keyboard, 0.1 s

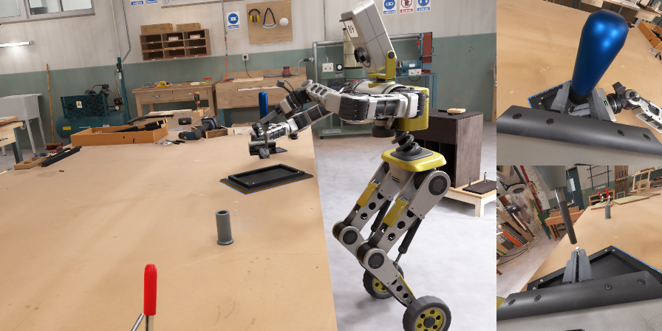R 38 421 1702, 13 12 -98, -99 0 -13, 2. L 42 277 1695, -84 50 19, 22 0 98, 34. Base. Camera 521, -2 26 97, 100 8 0

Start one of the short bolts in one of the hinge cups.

R> z2 L> a1 f3 s1 x10
